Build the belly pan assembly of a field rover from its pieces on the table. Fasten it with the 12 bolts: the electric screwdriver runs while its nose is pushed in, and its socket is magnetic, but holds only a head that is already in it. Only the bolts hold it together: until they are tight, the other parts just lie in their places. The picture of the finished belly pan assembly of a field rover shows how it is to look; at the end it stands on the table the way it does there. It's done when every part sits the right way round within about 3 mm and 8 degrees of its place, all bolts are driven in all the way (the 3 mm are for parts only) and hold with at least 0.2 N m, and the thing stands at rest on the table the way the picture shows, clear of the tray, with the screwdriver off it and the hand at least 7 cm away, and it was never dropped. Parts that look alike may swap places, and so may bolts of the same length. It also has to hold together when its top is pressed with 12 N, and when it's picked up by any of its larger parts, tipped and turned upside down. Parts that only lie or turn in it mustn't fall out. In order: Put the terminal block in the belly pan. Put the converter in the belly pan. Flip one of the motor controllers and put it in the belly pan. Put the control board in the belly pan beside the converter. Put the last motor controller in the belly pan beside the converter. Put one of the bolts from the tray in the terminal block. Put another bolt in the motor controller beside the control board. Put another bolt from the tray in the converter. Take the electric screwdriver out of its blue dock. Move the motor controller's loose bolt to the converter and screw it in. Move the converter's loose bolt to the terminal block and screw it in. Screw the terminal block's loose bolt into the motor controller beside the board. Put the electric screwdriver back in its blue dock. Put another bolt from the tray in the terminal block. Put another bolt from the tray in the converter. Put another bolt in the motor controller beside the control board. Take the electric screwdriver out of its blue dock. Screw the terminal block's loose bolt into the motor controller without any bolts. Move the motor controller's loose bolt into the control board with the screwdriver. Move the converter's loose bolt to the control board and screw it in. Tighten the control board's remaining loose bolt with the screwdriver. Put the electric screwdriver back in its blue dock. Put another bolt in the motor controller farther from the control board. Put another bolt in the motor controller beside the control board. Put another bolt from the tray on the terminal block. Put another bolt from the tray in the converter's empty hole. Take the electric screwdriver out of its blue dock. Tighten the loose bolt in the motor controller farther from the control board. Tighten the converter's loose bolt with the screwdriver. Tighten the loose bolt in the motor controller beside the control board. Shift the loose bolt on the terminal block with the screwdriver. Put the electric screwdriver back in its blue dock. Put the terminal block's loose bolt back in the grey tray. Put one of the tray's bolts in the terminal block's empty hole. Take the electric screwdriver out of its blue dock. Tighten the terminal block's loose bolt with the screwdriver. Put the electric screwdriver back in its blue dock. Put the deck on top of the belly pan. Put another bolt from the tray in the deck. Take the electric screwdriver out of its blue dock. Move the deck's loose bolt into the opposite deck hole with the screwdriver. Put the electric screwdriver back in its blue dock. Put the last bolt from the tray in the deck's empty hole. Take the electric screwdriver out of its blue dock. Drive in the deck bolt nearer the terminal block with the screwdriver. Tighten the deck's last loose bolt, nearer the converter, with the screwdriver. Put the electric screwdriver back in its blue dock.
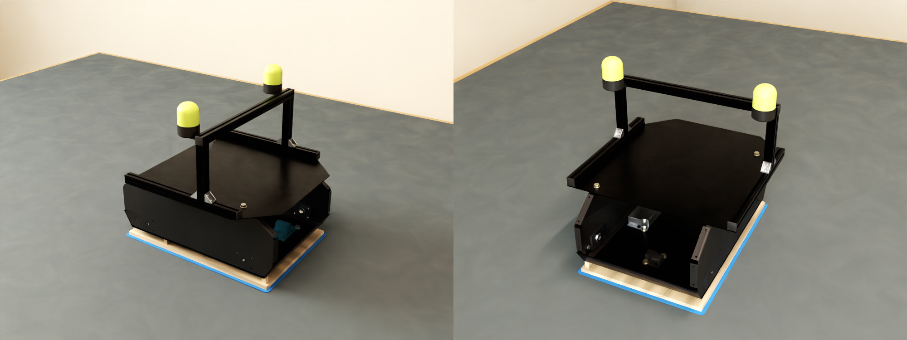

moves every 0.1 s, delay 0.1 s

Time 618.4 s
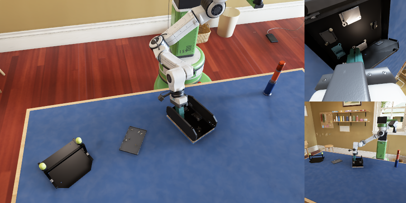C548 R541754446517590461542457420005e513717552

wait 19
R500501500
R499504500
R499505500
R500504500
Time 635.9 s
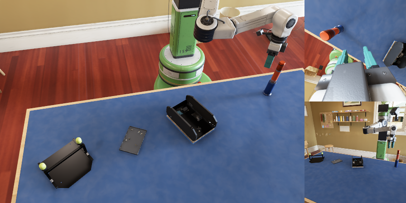C548 R654698493502600495445497417050e568649490

R546494520505512501500e551498491
R539498518504510501500
R527506512502507500500
R515510507501504500500
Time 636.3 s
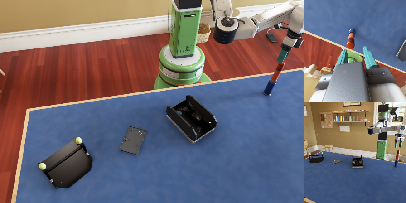C548 R670698500499600500433500426050e586650488

R506506503
hold
hold
hold
R500500500
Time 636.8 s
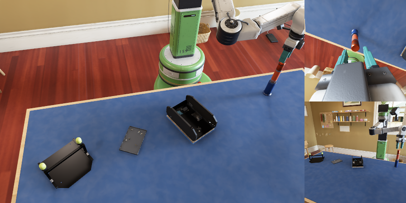C548 R672700501499600501432500427050e588651488

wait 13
R500507500
R500517500
R500527499
R500532499
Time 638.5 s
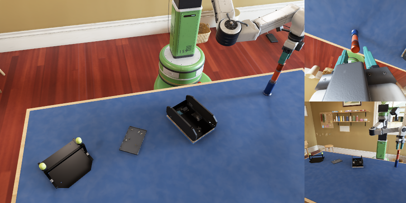C548 R672705501499600501432500427050e587655489

R500534500e498515506
R499534500
R499530499
R500523500
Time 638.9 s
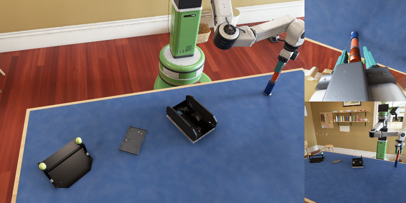C548 R672718500499600501432500427050e587660491

R501513500
hold
R500501500
hold
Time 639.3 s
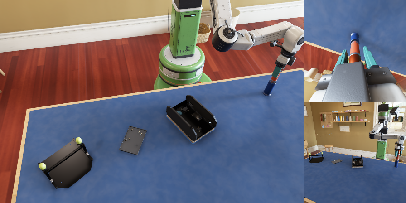C548 R672724500499600501432500427050e587664493

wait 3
R500501500
R500502500
R500502500
R500502500
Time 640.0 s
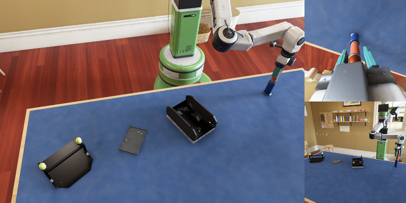C548 R672725500499600501432500427050e587664493

R501502500
R500500500
hold
hold
R500500501
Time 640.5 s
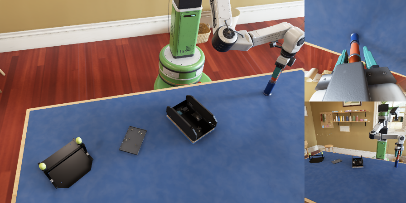C548 R672725500499600501432500427050e587664493

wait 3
R500500500500500500460
R500500500500500500460
R500500500500500500460
hold
hold
R500500500500500500460
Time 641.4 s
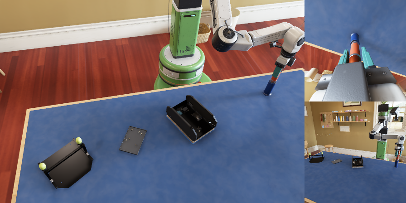C548 R672725500499600501432500427036e587664493

hold
hold
hold
hold
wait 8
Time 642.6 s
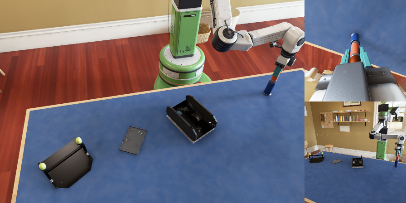C548 R672725500500600501432501427030e587665493

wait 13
R500494500
R500482499
R500467499
R500454500
R501448501e503472490
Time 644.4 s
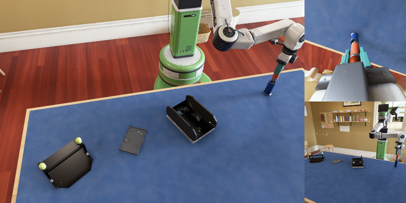C548 R672716500499600501432500427030e587659491

R500446502
R495448499500501500500e496457489
R484454491500504500500e484457491
R471466483500507500500
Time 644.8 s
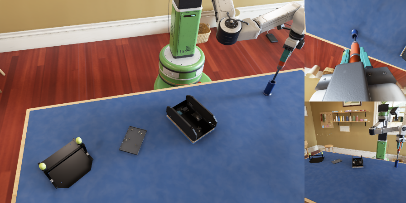C548 R670694499500600500431500428030e585643487

R461483477500510500500e459489502
R456494473499512500500
R454499473499512500500
R454500474499511500500
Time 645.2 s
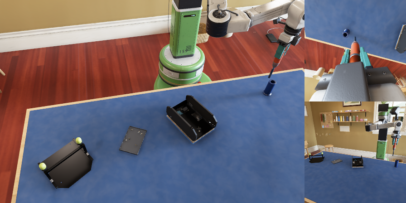C548 R654688489500600500421500439030e566641489

R454499473499512499500e456500513
R454498473499512499500
R454498474499512500500
R454498475499512500500
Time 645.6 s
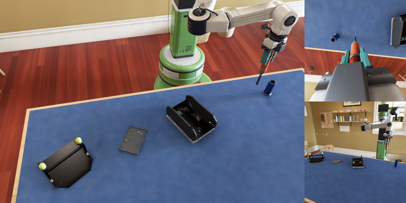C548 R634688478501600498412500453030e548642495

R454499476499512500500e466499519
R454499476499511500500
R454500476500511500500
R455503475500512499500e474502519
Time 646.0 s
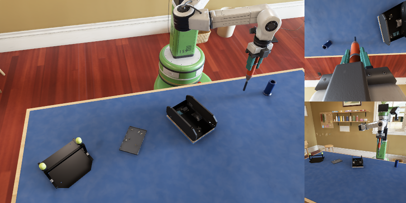C548 R617688468501600497405500467030e537642501

R456504475499512499500
R455505476499511500500
R455507476499511500500
R456510476499512499500e485504514
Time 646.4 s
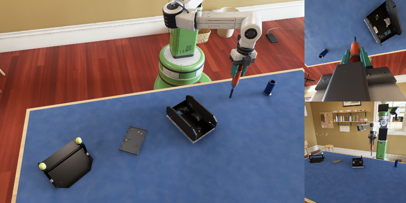C548 R598690458502600497401501484030e527644509

R458514476499511499500
R458519477499511500500
R460524478499510500500e494510510
R462528479499510499500
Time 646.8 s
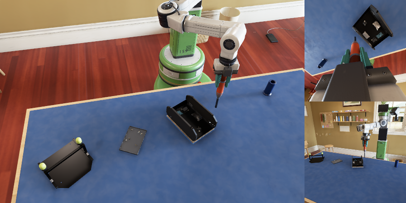C548 R577698446502600495400502503030e521648516

R464529479499509499500
R471528483499507500500
R484526490500505500500
R494519496
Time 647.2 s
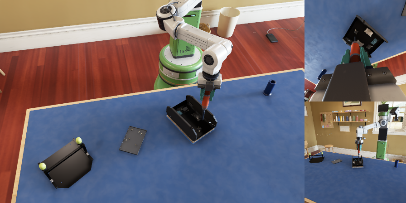C548 R564709438503600494401503514030e521653518

R499509499
hold
R501499500
hold
